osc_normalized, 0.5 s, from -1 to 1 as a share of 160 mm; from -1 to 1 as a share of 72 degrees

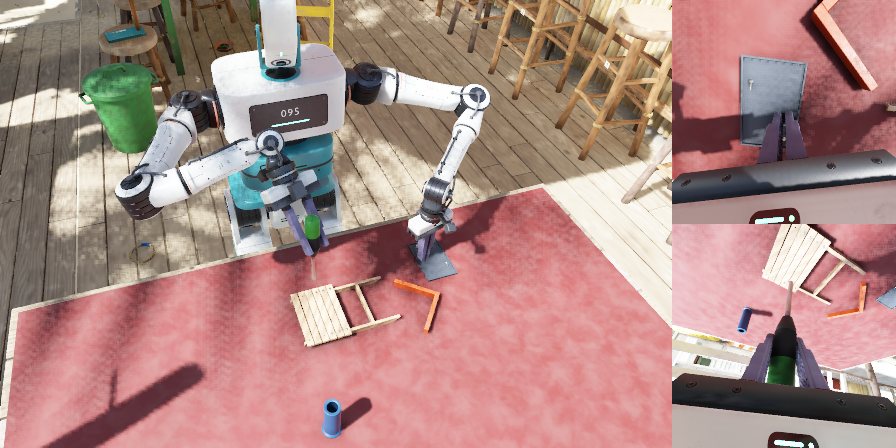R 465 -30 289, 60 23 -76, -34 94 1, 35. L 365 335 16, 0 0 -100, 26 -96 0, 6. Base. Camera 1231 -249 1186, -66 23 -72, 32 95 1

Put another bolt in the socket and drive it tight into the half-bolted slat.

[0.000, 0.000, 0.000, 0.000, 0.000, 0.000, 1.00, 0.002, 0.004, 0.050, 0.000, 0.001, 0.328, 0.91, 0.000, 0.000, 0.000]
